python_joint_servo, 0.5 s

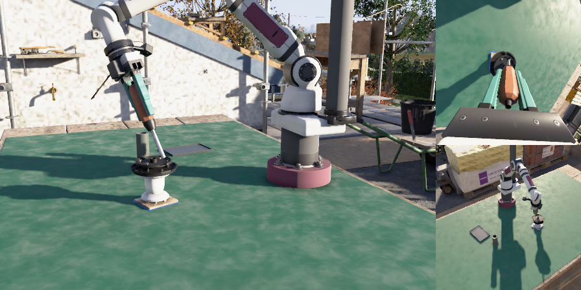R joints 11 39 73 -17 106 -73, 411 -6 206, -27 35 -90, -35 83 43, 29. Camera 615 1044 391, -33 -91 -24, -94 34 -1
arm.servo_j([0.187, 0.686, 1.274, -0.299, 1.857, -1.269])
arm.gripper.move(0.029)

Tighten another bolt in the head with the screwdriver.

arm.servo_j([-0.007, 0.502, 1.410, -0.339, 1.583, -0.824])
arm.gripper.move(0.000)
